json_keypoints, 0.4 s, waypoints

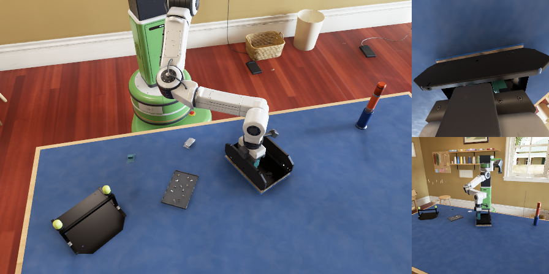R 917 -44 804, 0 0 -100, -99 -11 0, 42. Base. Camera 1489 -558 1819, -57 33 -75, 49 87 0
{"arm": {"points": [917.0, -44.2, 924.0, 947.6, -40.4, 803.9, 885.6, -47.4, 804.1]}, "base": [0.0, 0.0, 0.000]}

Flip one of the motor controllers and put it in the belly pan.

{"arm": {"points": [917.5, -43.7, 919.6, 943.4, -40.5, 799.5, 891.0, -46.5, 799.6]}}
